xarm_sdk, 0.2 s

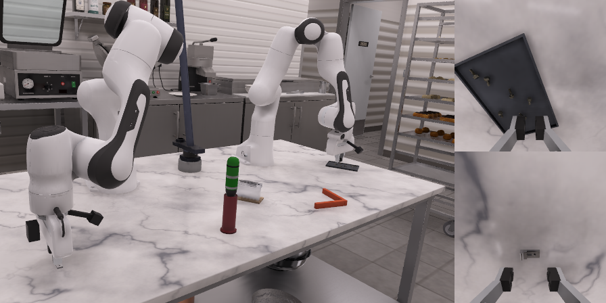R 483 -690 795, 0 0 -100, 100 -7 0, 42. L 292 664 798, 0 0 -100, 10 -99 0, 12. Camera 1328 -910 1257, -74 62 -25, 63 77 6
right.set_servo_cartesian([482.9, -690.1, 795.1, 179.9, 0.0, 85.7])
right.set_gripper_position(442)
left.set_servo_cartesian([291.9, 663.9, 798.1, -179.8, -0.3, 5.8])
left.set_gripper_position(128)

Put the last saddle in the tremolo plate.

right.set_servo_cartesian([482.4, -690.2, 786.5, 179.9, 0.0, 85.7])
left.set_servo_cartesian([291.3, 664.8, 789.8, -179.8, -0.2, 4.5])
